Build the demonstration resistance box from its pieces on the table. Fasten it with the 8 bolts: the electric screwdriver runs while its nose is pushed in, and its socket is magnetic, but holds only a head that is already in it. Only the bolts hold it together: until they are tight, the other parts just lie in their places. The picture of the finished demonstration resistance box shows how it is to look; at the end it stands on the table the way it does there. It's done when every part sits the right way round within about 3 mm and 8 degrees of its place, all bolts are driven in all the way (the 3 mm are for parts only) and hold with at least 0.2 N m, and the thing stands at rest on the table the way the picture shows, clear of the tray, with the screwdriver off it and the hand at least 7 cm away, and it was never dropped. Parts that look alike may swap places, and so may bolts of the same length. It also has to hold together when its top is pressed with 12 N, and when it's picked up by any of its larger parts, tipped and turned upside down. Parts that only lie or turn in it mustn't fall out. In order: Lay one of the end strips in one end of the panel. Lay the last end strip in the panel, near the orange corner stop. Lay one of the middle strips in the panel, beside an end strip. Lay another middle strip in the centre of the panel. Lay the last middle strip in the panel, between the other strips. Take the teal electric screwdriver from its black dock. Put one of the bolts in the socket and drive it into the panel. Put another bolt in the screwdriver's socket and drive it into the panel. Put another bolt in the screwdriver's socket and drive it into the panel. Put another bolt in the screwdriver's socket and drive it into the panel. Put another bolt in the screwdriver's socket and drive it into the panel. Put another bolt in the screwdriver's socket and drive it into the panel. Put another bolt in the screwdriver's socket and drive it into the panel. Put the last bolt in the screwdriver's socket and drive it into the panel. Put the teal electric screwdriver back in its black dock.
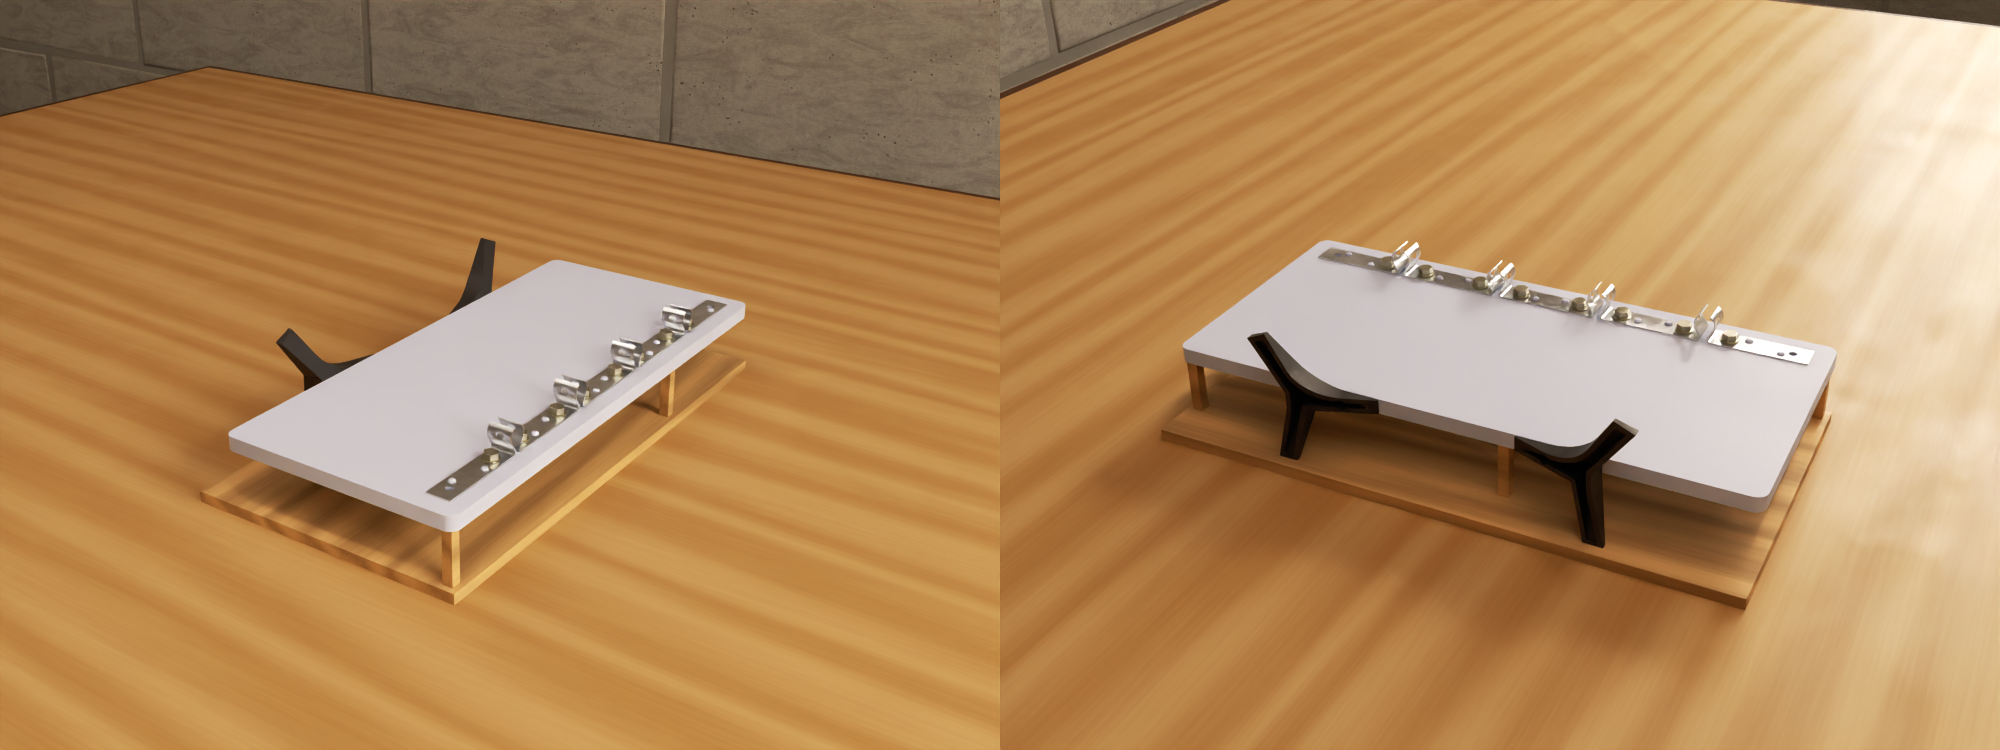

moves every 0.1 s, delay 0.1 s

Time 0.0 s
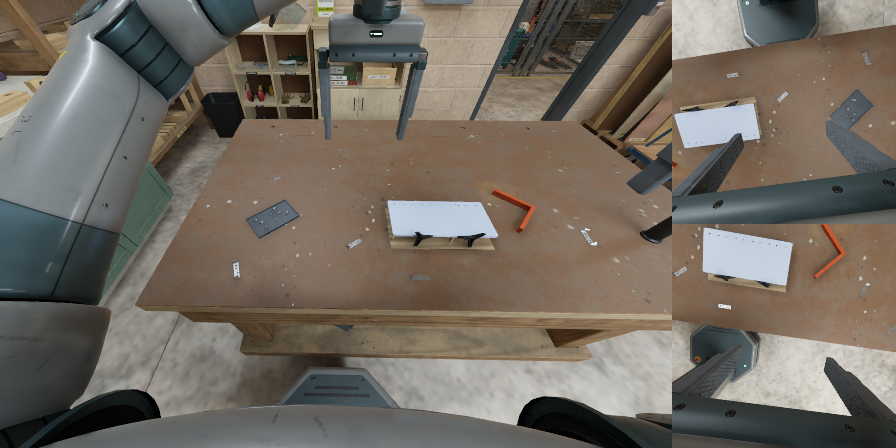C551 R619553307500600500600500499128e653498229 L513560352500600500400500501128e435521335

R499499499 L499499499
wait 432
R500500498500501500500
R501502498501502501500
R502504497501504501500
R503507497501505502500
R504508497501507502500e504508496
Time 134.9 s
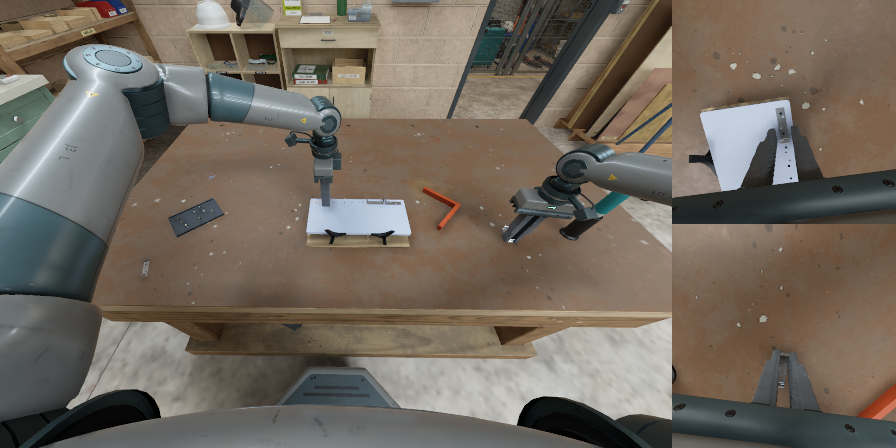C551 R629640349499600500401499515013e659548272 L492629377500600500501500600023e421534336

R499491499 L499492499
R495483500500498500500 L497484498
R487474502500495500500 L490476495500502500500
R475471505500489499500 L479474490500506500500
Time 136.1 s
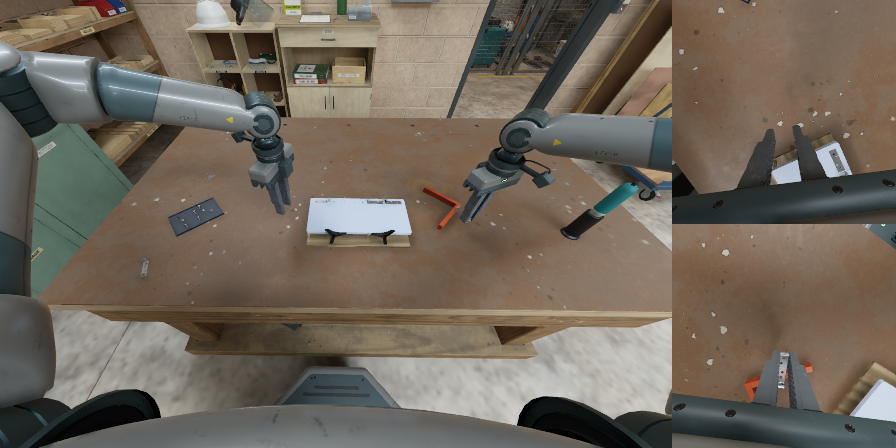C551 R587626359500600499413499451013e644538297 L454622358500600500539500592028e385528321

R437490516500472500500 L441503471499516500500
R437490516501471500500 L441504471500517501500e451506462
R436490515501471500500e457494540 L440503471500517501500
R436491515501471501500 L440503471500517501500
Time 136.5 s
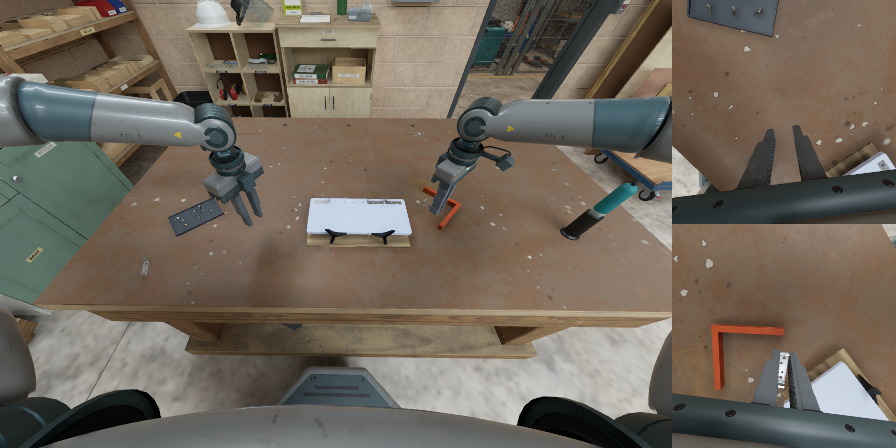C551 R565623365500600500435500424013e631537311 L434624348500600500557500582028e367530307

R434491517500472501500 L440504471499516500500
R434492517500472501500 L440506470499516500500
R436491518501472500500e446497533 L442504470499517500500
R438490517501472500500 L443502470500517501500
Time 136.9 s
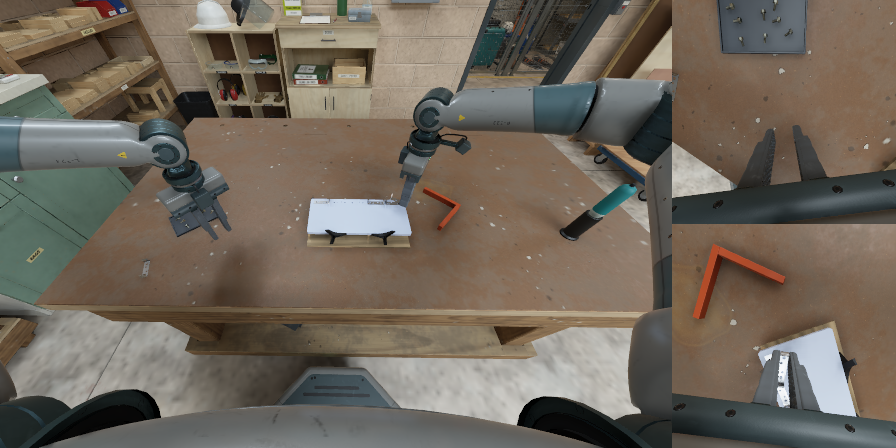C551 R545621370500600499460499408013e614536323 L416626339501600500570500571028e351536288

R439489517501472500500 L443503469500517501500e468516444
R442492515501474500500 L442505470500516501500
R450502513501478501500 L441507471500517501500
R464512509501484501500 L441506472500517501500
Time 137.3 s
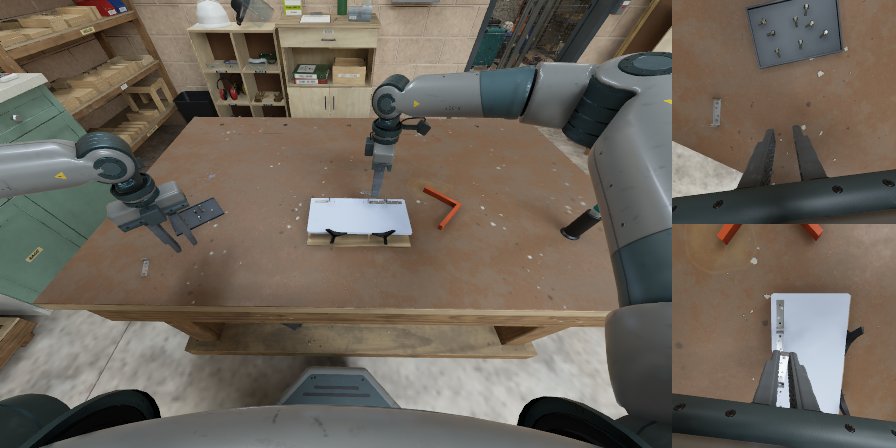C551 R525618376500600500491500400013e596535331 L396627329500600500583500556028e340542267

R482517504501491501500 L443505473500517501500
R495515500 L448505475499515501500
L457510478499513501500
R502504498500500500500 L469514483500510501500
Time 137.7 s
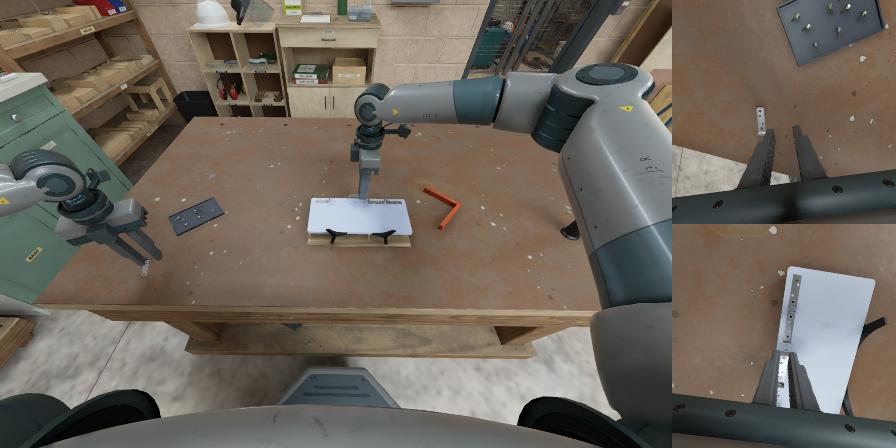C551 R520623377500600500499500400013e592539333 L378630321500600500592500539028e335550248

L481516490
L492513495
hold
hold
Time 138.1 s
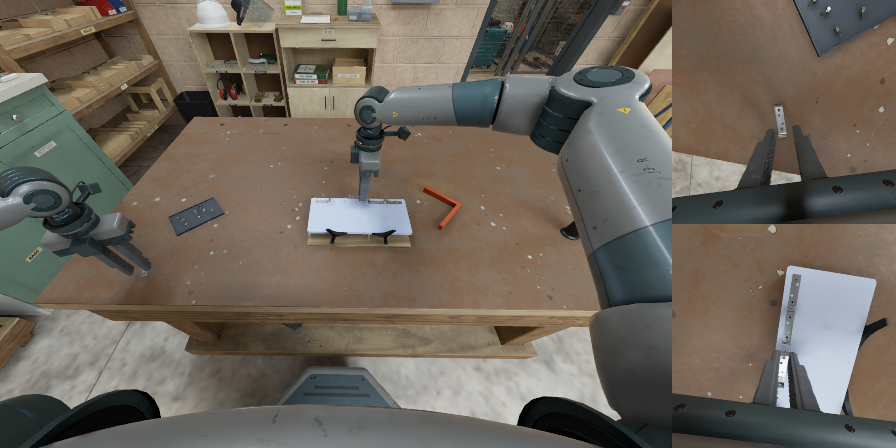C551 R520624377500600500499500400013e592539333 L373635318500600500594500535028e335553243

L501499499
hold
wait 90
R502499499 L499500500
R503500498 L499502500
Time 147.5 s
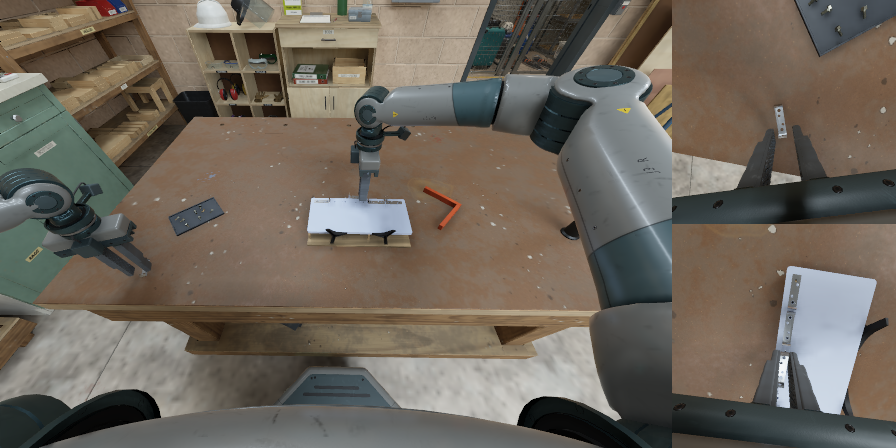C551 R520624377500600500499500400013e592539333 L372635318499600500594501535028e335553244

R504501498 L498507499
R504501498500500499500 L499510499
R503501498 L499510499
R502501499 L500507500
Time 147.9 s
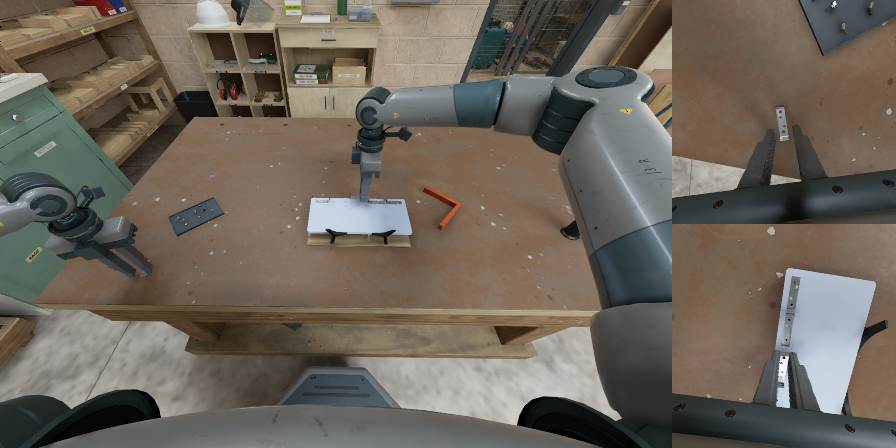C551 R521624377501600500499500400013e592539333 L372638318500600500594501535028e335553244

R501504499 L500503500500500500500
R501506499 L501500499500500500482
R501507499
R501505499
